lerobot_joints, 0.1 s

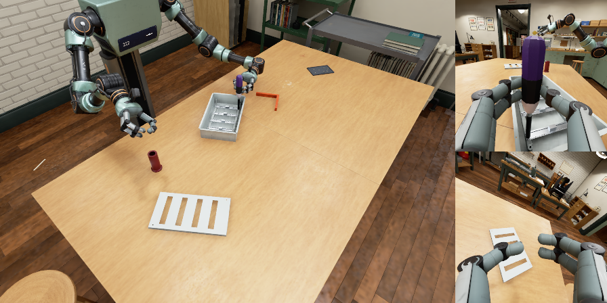R joints 27 29 105 15 -64 74, 701 -400 305, 92 -14 -36, 6 -87 49, 20, tips 0 -19 129, 12 18 131, -12 18 131. L joints 32 22 51 106 -90 -5, 608 210 136, 22 -97 -4, -98 -22 1, 24, tips 0 21 145, 12 -20 146, -12 -20 146. Torso joints 652. Base. Camera 1311 -708 877, -45 52 -72, 76 65 -1
{"right_j1.pos": 27.3, "right_j2.pos": 29.0, "right_j3.pos": 105.1, "right_j4.pos": 15.2, "right_j5.pos": -63.5, "right_j6.pos": 74.0, "right_grip.pos": 15, "right_thumb_x.pos": 0.0, "right_thumb_y.pos": -19.1, "right_thumb_z.pos": 129.0, "right_index_x.pos": 11.5, "right_index_y.pos": 17.6, "right_index_z.pos": 130.8, "right_middle_x.pos": -11.5, "right_middle_y.pos": 17.5, "right_middle_z.pos": 130.8, "left_j1.pos": 31.7, "left_j2.pos": 21.6, "left_j3.pos": 51.5, "left_j4.pos": 105.5, "left_j5.pos": -90.5, "left_j6.pos": -4.5, "left_grip.pos": 19, "left_thumb_x.pos": 0.0, "left_thumb_y.pos": 20.9, "left_thumb_z.pos": 145.4, "left_index_x.pos": 11.5, "left_index_y.pos": -20.2, "left_index_z.pos": 146.3, "left_middle_x.pos": -11.5, "left_middle_y.pos": -20.4, "left_middle_z.pos": 146.2, "t1.pos": 652.0, "forward.pos": 0.0, "left.pos": 0.0, "turn_left.pos": 0.0}

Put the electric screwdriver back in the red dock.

{"right_j1.pos": 27.4, "right_j2.pos": 28.9, "right_j3.pos": 105.1, "right_j4.pos": 15.2, "right_j5.pos": -63.5, "right_j6.pos": 73.9, "right_grip.pos": 15, "right_thumb_x.pos": 0.0, "right_thumb_y.pos": -18.4, "right_thumb_z.pos": 129.0, "right_index_x.pos": 11.5, "right_index_y.pos": 17.2, "right_index_z.pos": 130.7, "right_middle_x.pos": -11.5, "right_middle_y.pos": 17.2, "right_middle_z.pos": 130.8, "left_j1.pos": 29.1, "left_j2.pos": 22.1, "left_j3.pos": 55.3, "left_j4.pos": 106.6, "left_j5.pos": -87.6, "left_j6.pos": -3.1, "left_grip.pos": 7, "left_thumb_x.pos": 0.0, "left_thumb_y.pos": -2.0, "left_thumb_z.pos": 135.4, "left_index_x.pos": 11.5, "left_index_y.pos": -1.2, "left_index_z.pos": 139.2, "left_middle_x.pos": -11.5, "left_middle_y.pos": -2.3, "left_middle_z.pos": 140.0, "t1.pos": 651.9, "forward.pos": 0.0, "left.pos": 0.0, "turn_left.pos": 0.0}
